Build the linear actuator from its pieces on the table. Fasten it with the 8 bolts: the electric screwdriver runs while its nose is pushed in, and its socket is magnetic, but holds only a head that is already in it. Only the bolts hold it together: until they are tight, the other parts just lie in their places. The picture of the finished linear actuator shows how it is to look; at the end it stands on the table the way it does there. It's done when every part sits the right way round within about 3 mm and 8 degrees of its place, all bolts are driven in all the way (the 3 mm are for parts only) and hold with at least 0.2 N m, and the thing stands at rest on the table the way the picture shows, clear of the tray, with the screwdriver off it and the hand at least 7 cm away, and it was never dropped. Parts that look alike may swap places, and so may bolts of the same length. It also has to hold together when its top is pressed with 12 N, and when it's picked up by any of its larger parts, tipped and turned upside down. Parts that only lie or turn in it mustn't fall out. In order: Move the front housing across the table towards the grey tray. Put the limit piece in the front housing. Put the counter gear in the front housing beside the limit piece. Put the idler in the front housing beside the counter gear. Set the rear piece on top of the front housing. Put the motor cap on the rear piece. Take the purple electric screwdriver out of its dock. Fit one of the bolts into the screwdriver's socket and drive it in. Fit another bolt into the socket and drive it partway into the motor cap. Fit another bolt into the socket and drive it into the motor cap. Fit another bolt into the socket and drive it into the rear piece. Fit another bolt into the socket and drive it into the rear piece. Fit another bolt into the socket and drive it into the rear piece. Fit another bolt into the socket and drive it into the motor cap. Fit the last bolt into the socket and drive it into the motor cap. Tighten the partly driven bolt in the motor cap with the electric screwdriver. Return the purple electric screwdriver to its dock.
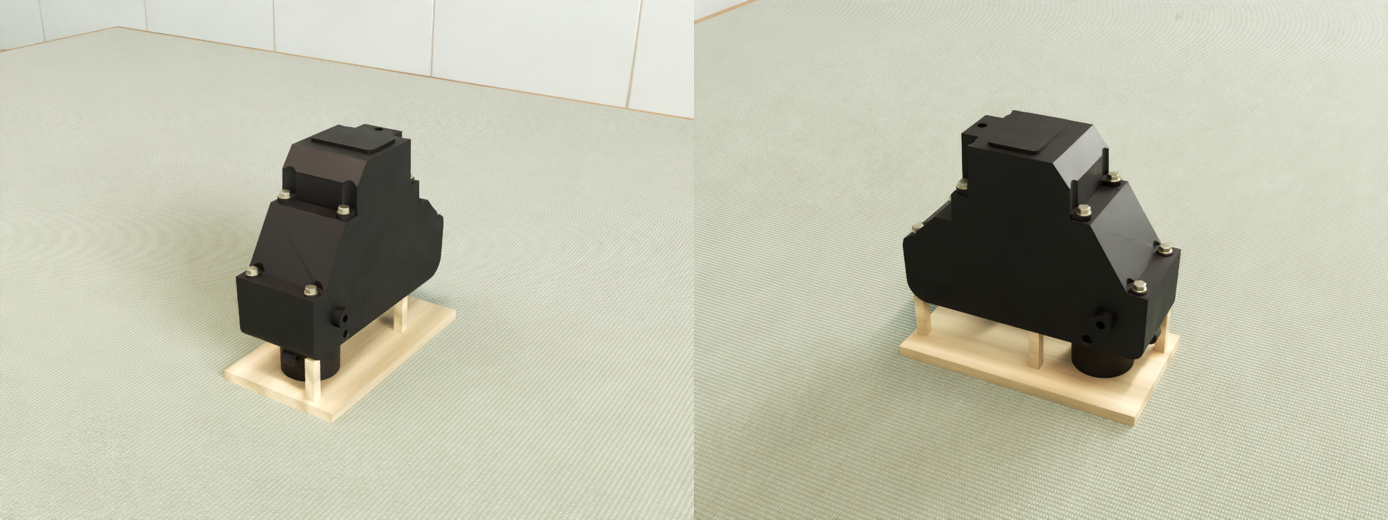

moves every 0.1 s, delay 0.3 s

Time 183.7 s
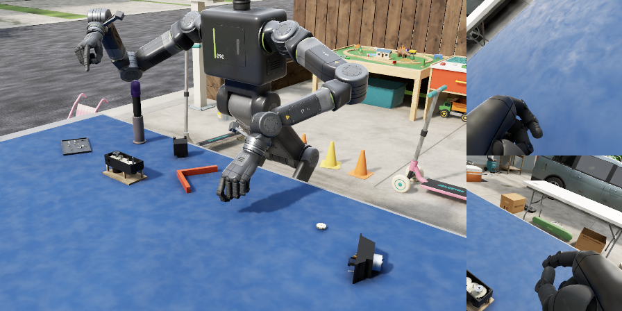C521 R382586671525591466455480413000t533578594i529610622m505540564r490538559l478538554e391603763 L497651555500600500570500571019t517476607i517429608m507456574r490460566l478461560e582583607

hold
hold
hold
hold
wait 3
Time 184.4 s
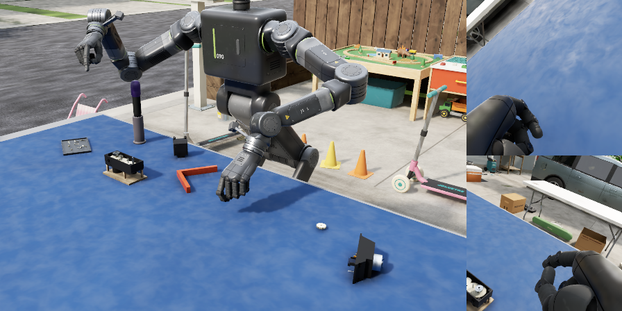C521 R382586671525591466455480413000t533578594i529610622m505540564r490538559l478538554e391603763 L497651555500600500570500571019t517476607i517429608m507456574r490460566l478461560e582583607

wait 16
L503498500500498500500
L506497498500495500500
L513496495500490500500
L520495493500486500500
L525495491500482500500
L527494490500480500500
L528493489500480500500
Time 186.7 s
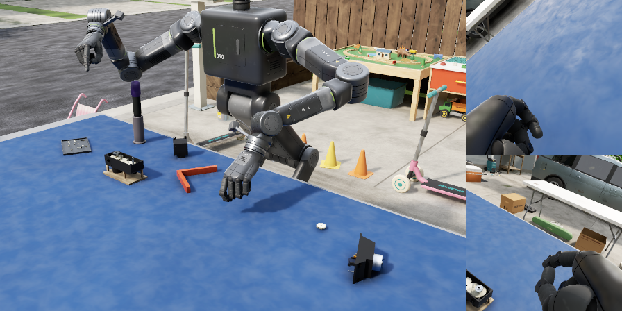C521 R382586671525591466455480413000t533578594i529610622m505540564r490538559l478538554e391603763 L499650554500600501565500576019t517476607i517429608m507456574r490460566l478461560e583582608

L528493490500480500500
L528493490500480499500
L526493490500480499500
L526493489500480499500
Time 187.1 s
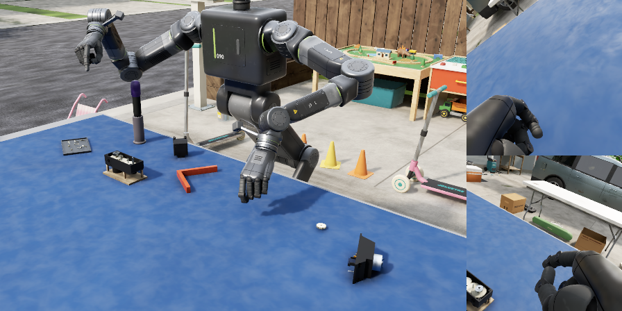C521 R382586671525591466455480413000t533578594i529610622m505540564r490538559l478538554e391603763 L510649550499600501543500590019t517476607i517429608m507456574r490460566l478461560e587580609

L526494490500480500500
L527495490499480500500
L527496490499480500500
L527496490500480499500
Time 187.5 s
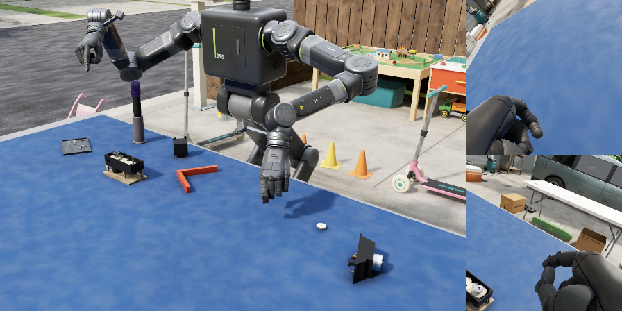C521 R382586671525591466455480413000t533578594i529610622m505540564r490538559l478538554e391603763 L520646545500600501517499599019t517476607i517429608m507456574r490460566l478461560e590578611

L527495489500480499500
L526495489500480500500
L526494489500480500500
L526494490500480500500
